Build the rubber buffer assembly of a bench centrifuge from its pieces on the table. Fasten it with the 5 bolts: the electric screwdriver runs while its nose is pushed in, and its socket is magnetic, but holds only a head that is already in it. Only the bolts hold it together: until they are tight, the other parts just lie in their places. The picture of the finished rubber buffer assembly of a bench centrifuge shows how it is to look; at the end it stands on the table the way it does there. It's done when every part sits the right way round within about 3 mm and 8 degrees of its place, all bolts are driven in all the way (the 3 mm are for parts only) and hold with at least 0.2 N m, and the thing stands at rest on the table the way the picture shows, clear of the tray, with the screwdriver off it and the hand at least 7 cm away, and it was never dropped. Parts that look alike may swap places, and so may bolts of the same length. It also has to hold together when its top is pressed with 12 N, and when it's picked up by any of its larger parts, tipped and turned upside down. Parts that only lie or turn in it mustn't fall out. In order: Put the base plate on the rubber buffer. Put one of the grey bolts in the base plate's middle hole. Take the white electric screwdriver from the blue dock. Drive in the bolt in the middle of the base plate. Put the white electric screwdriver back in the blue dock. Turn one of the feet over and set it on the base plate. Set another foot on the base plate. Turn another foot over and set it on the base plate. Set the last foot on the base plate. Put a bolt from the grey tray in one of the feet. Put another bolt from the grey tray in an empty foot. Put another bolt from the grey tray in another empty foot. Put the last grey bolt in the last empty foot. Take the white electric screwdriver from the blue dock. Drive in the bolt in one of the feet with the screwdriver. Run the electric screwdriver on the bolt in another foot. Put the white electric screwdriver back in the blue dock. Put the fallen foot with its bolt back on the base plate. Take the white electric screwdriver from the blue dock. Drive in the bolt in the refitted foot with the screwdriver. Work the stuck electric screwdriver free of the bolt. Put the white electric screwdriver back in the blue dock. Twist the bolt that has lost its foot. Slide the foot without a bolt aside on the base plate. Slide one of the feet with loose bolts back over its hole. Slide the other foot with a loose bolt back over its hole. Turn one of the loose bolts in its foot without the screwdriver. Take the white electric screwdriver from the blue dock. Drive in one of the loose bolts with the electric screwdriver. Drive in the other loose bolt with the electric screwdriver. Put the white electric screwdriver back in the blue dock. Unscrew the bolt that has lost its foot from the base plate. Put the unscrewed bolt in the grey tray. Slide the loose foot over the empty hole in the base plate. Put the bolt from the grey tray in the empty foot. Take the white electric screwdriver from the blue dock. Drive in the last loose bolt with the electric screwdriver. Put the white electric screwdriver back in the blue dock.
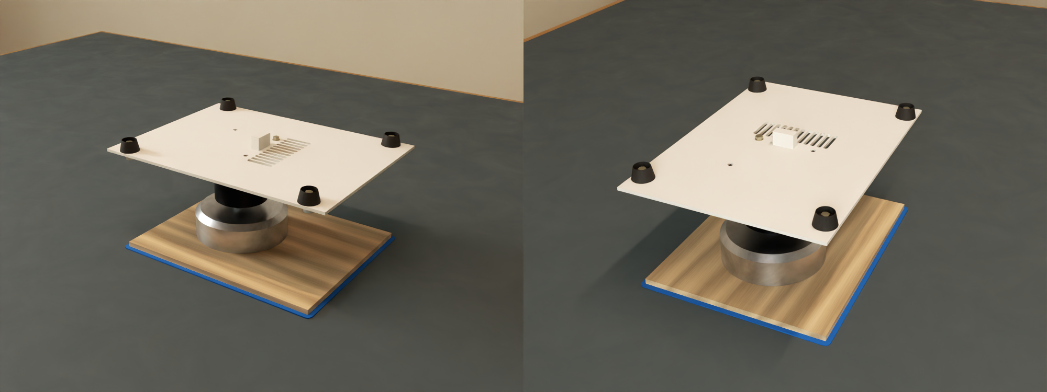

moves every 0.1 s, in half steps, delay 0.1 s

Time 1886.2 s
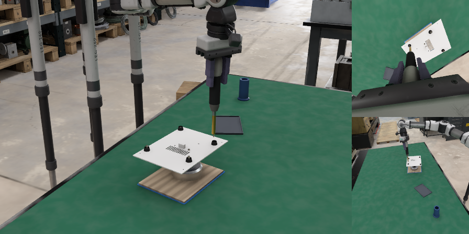C524 R523601526497600504416500446034e459554585

R495498496
R490500493
R484502488
R481504486
R476504482
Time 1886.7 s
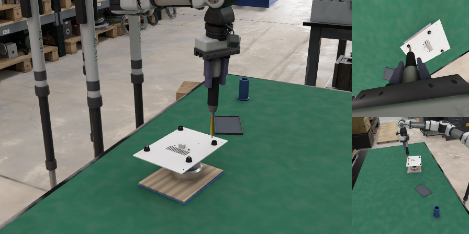C524 R521601525497600504416500446034e459555585

R477504480
R480502483
R485500486
R489500492
R492500494
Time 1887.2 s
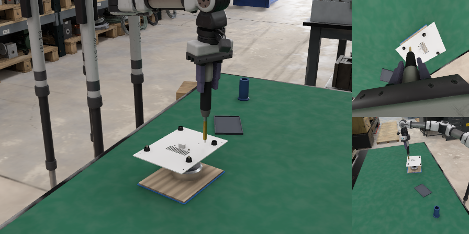C524 R516603521497600504416500446034e458555585

hold
R498496499501500498500
hold
hold
hold
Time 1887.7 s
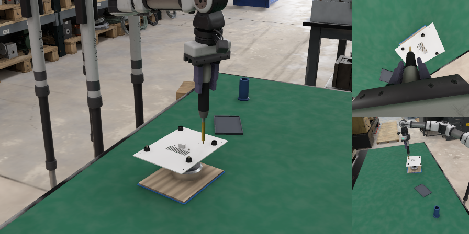C524 R515603520498600505416501446034e458555585

hold
hold
hold
hold
hold
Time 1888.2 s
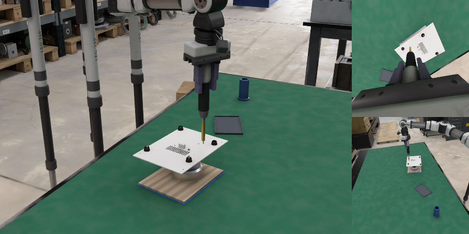C524 R515603520498600505416501446034e458555585

hold
hold
hold
hold
hold
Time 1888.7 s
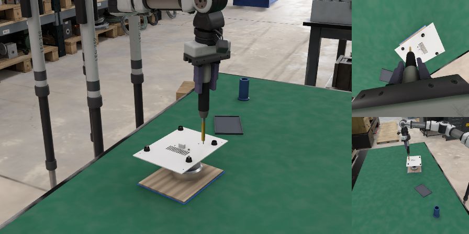C524 R515603520498600505416501446034e458555585

hold
hold
hold
hold
hold
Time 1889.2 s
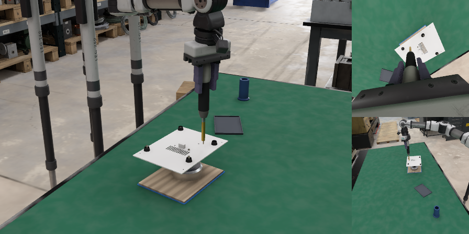C524 R515603520498600505416501446034e458555585

hold
hold
hold
hold
hold
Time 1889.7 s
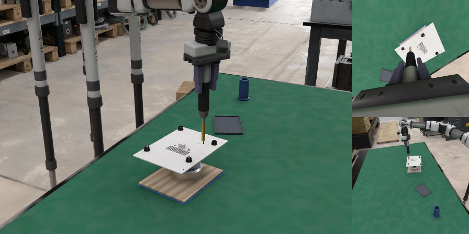C524 R515603520498600505416501446034e458555585

hold
hold
hold
R500498500500498500500
R500498500500494500500
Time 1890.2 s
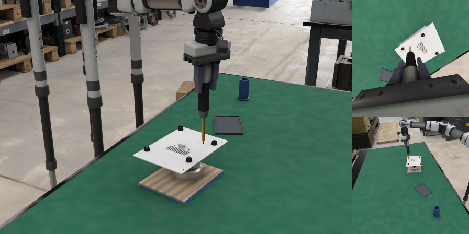C524 R515603520498600505416501446034e458555585

R502498501500486500500
R502498501502478501500
R502496501500472500500
R502496501500468500500
R500496503500466500500
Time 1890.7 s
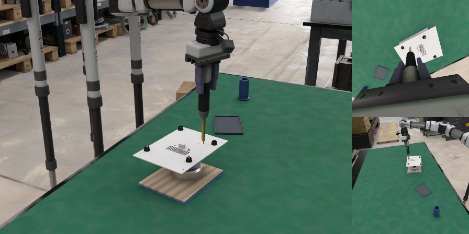C524 R516603520496600504428500431034e458555585

R502498501500466500500
R502498501500466500500
R502498501500466500500
R500496503500466500500
R500498503500466500500
